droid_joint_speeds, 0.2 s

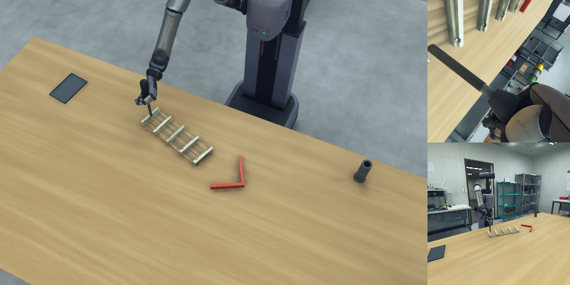R joints 135 17 -8 98 -34 37 -66, 647 -293 151, 76 -53 -38, 54 84 -8, 0, tips 12 40 100, 19 37 103, 4 31 98, -9 34 66. Torso joints 684. Base. Camera 1461 460 1552, -47 -24 -85, -44 90 -1

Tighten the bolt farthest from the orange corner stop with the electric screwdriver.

[-0.08, 0.04, 0.04, -0.17, -0.07, -0.08, 0.06, 1.00, 0.000, 0.000, 0.000, 0.000, 0.000, 0.000, 0.000, 0.000, 0.000, 0.000, 0.000, 0.000, 0.000, 0.000, 0.000, 0.00]
